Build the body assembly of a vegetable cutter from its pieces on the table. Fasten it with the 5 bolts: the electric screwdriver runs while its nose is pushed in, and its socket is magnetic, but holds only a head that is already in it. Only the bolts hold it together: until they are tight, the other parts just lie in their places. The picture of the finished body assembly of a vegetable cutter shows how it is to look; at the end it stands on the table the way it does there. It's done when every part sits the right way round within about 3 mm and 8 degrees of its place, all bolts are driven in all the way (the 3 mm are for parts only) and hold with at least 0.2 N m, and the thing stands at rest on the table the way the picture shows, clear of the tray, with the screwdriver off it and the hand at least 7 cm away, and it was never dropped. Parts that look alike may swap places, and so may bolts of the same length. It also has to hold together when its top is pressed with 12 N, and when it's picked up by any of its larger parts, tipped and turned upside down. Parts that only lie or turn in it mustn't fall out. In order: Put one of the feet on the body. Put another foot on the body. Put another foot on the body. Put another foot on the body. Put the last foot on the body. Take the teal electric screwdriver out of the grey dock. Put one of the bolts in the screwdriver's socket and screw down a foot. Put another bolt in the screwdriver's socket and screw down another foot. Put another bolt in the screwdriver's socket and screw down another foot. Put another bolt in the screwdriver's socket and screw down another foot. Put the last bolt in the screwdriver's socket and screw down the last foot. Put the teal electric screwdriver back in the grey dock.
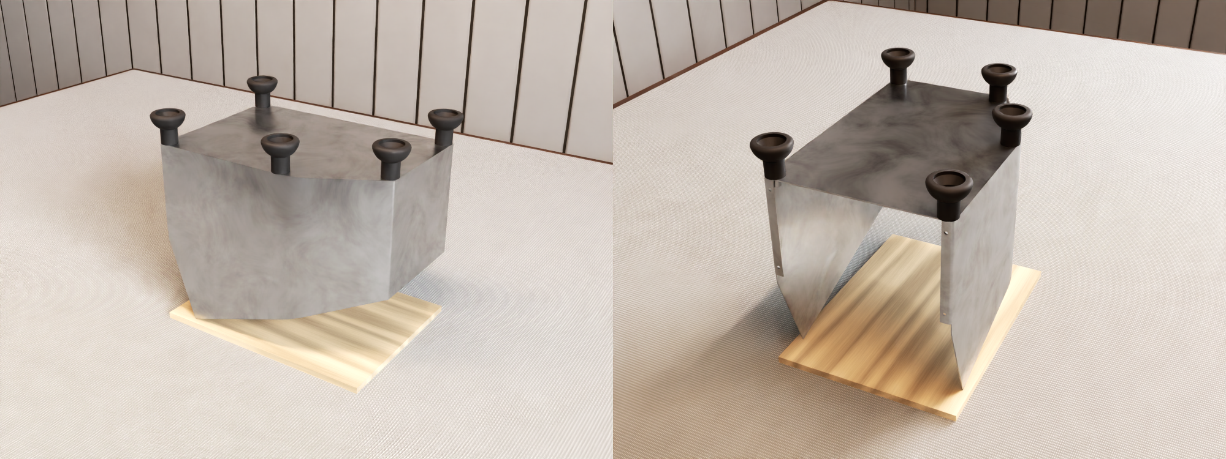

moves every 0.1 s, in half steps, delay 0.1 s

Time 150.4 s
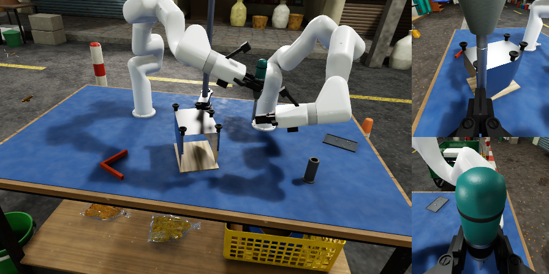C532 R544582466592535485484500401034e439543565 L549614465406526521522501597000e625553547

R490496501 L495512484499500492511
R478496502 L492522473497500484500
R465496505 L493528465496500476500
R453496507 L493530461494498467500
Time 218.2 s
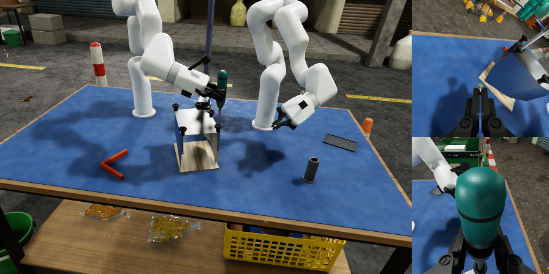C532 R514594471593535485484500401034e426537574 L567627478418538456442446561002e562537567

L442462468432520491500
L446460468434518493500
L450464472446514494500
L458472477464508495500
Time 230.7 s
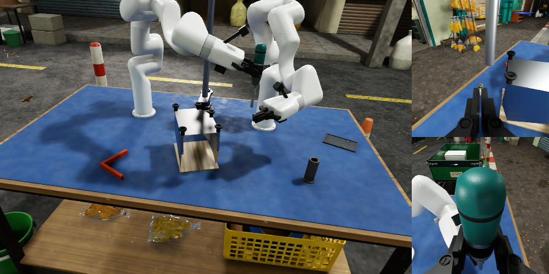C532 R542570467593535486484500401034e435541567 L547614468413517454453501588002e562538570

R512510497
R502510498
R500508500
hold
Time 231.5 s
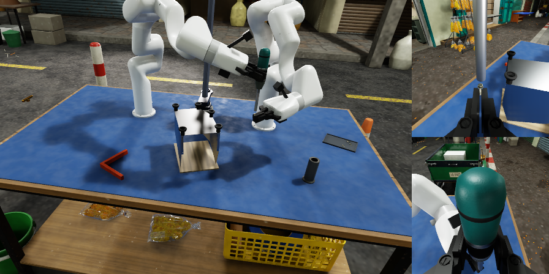C532 R545573467593534485484500401034e438542566 L547614468413516454453501588002e562538570

hold
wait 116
R498492500
R492484499
R472482504
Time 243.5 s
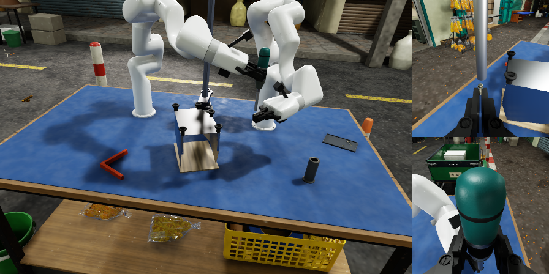C532 R545573467593534485484500401034e438542566 L547614468413516454453501588002e562538570

R447494508
R429512511
R419528514
R415540514
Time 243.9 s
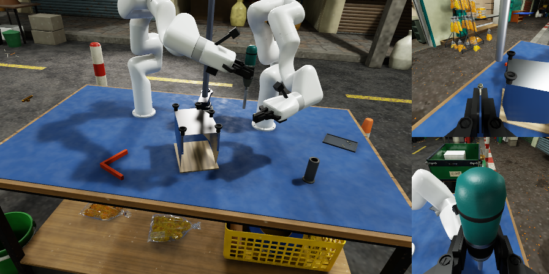C532 R533573469593534485484500401034e432539570 L547614468413516454453501588002e562538570

R415548514
R431554511
R451554506
R473548506500498500500
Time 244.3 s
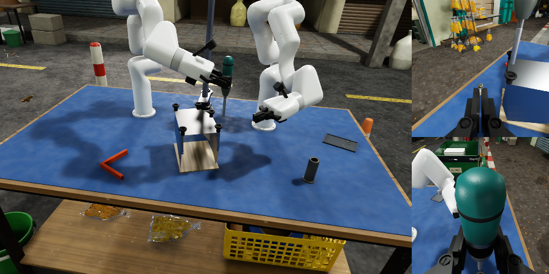C532 R516584471593534485484500401034e425537576 L547614468413516454453500588002e562538570

R490536501
R498522500
R500518500
R498508498
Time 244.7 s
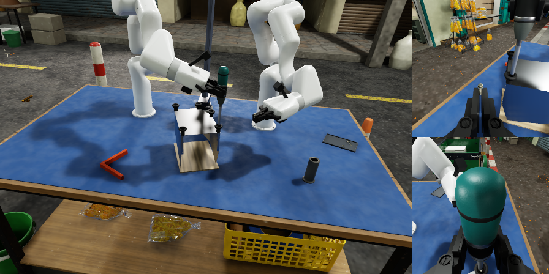C532 R514591472593534485484500401034e425537575 L547614468413516454453501588002e562538570

R500506498
R500502498
R500502500
R500500500
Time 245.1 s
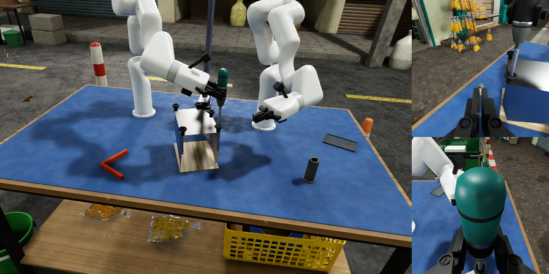C532 R514593471593534485484500401034e426537574 L547614468413517454453501588002e562538570

hold
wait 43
R500500500
R500502500
R500504500
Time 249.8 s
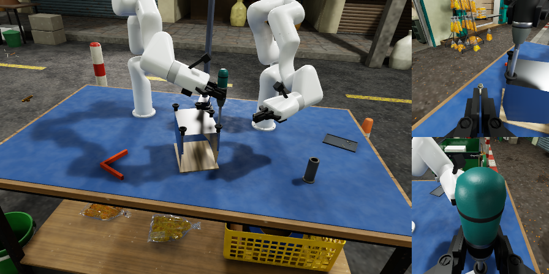C532 R514593471593534485484500401034e426537574 L547614468413516454453501588002e562538570

R500504500
R500502500
R500502500
R500504500
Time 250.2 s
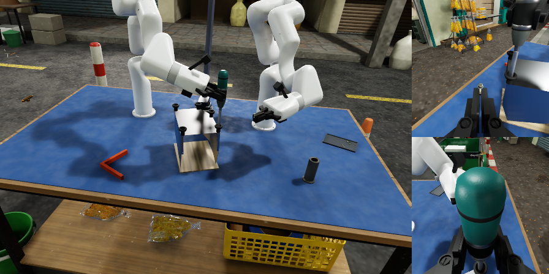C532 R514594471593534485484500401034e426537574 L547614468413516454453501588002e562538570

R500504500
R500502500
R500502500
hold
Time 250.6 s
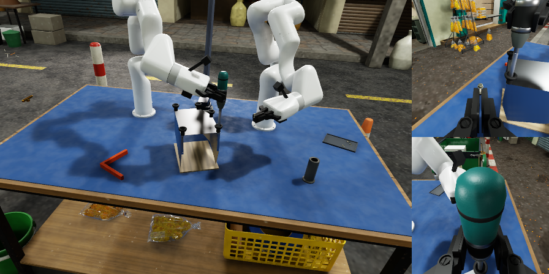C532 R514595471593534485484500401034e426538574 L547614468413516454453501588002e562538570

R500502500
hold
R498500498
R498502498
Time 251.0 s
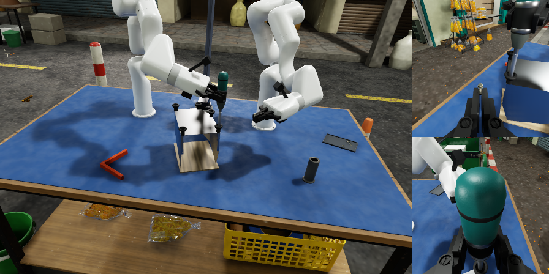C532 R514595471593534485484500401034e426538574 L547614468413516454453501588002e562538570

R500502498
hold
hold
hold
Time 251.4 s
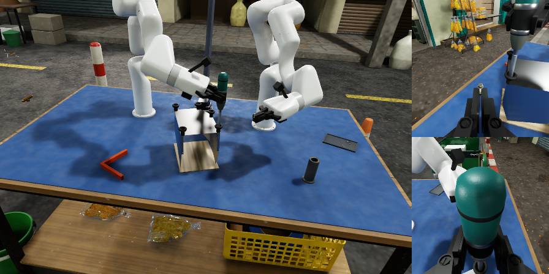C532 R514596471593535485484500401034e426538573 L547614468413516454453501588002e562538570

R500498500
R500500500
R500504500
R500508500
R500510500
R500512500
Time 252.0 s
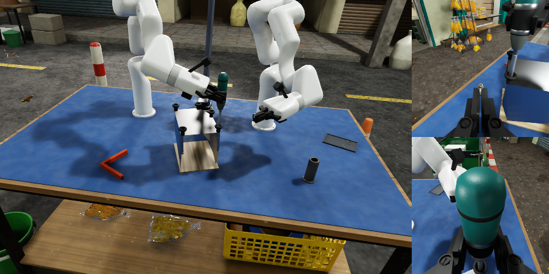C532 R514596471593534485484500401034e426538573 L547614468413516454453501588002e562538570

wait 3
R500510500
hold
R500512500
hold
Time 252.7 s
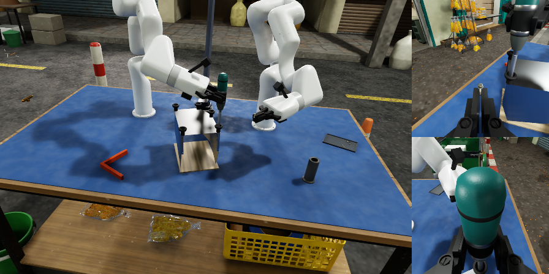C532 R514596471593534485484500401034e426538573 L547614468413516454453501588002e562538570

hold
R500512500
hold
hold
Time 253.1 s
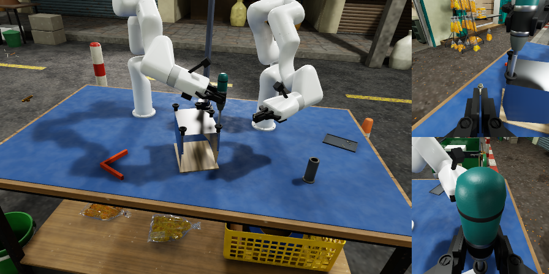C532 R514596471593534485484500401034e426538573 L547614468413516454453501588002e562538570

hold
hold
R500512500
hold
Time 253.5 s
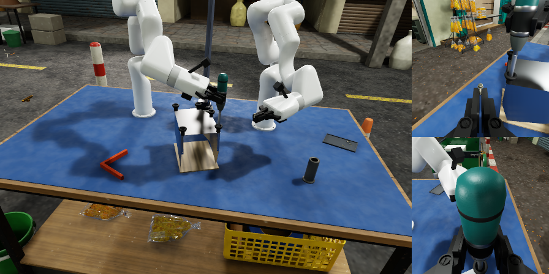C532 R514597471593534485484500401034e426538573 L547614468413516454453501588002e562538570

hold
R502512500
hold
hold
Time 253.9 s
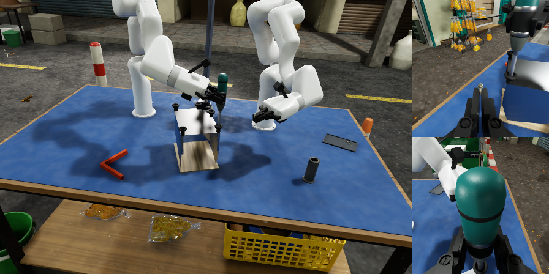C532 R514597471593534485484500401034e426538573 L547614468413516454453501588002e562538570

hold
hold
hold
hold
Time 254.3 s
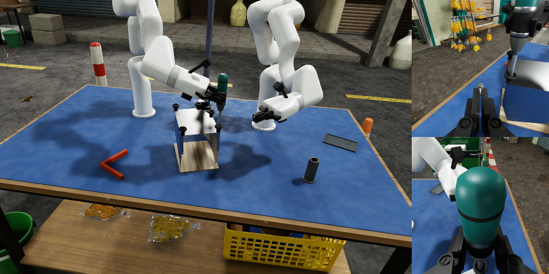C532 R514597471593534485484500401034e427538573 L547614468413516454453501588002e562538570

hold
hold
R500512500
hold
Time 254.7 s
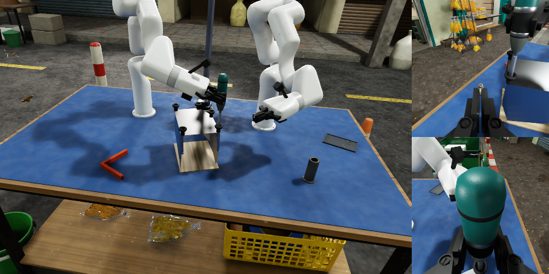C532 R514597471593534485484500401034e427538573 L547614468413516454453501588002e562538570

hold
R502512500
hold
R500512500
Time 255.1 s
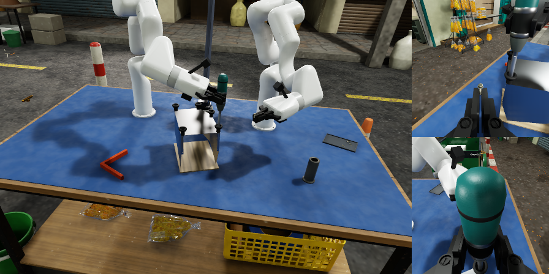C532 R514597471593534485484500401034e427538573 L547614468413516454453501588002e562538570

hold
hold
hold
hold
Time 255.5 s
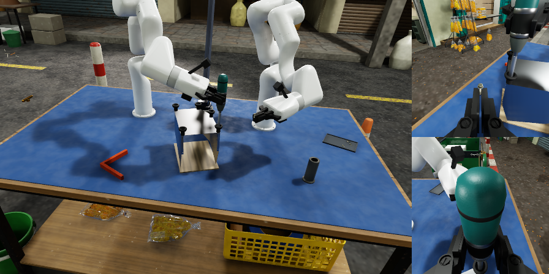C532 R514597471593534485484500401034e427538573 L547614468413516454453501588002e562538570

hold
hold
R500508500
R500504500
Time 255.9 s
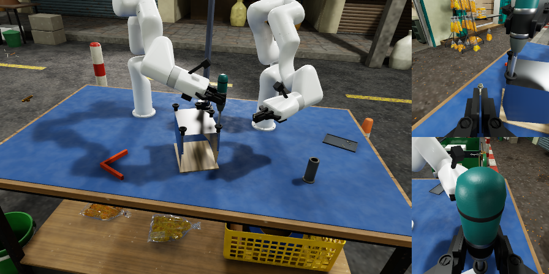C532 R514597471593534486485500401034e427538573 L547614468413516454453501588002e562538570

R500502500
R500500500
R500500500
R500498500
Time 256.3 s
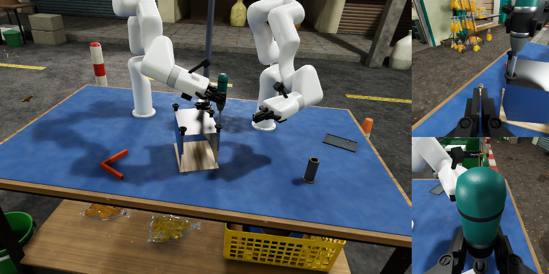C532 R514597471593534485484500401034e426538573 L547614468413516454453501588002e562538570

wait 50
R500492500
R498486500
R498482500
R500478500
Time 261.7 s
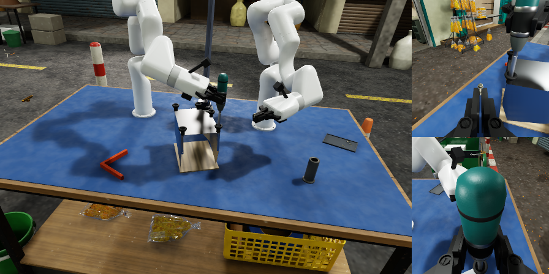C532 R514597471593535485484500401034e426538573 L547614468413516454453501588002e562538570

R500480500
R500490502
R500484500
R502476498
